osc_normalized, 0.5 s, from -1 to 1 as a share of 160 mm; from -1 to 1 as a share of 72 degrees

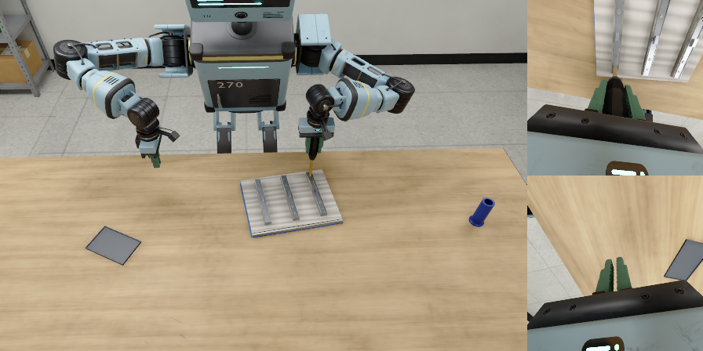R 415 -297 912, 0 0 -100, 100 -3 0, 7. L 380 232 925, -1 0 -100, 0 -100 0, 29. Base. Camera 1385 19 1871, -68 3 -73, 4 100 0

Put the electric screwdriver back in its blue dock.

[0.000, 0.000, 0.000, 0.000, 0.000, 0.000, 0.84, 0.000, 0.000, 0.000, 0.000, 0.000, 0.000, 1.00, 0.000, 0.000, 0.000]
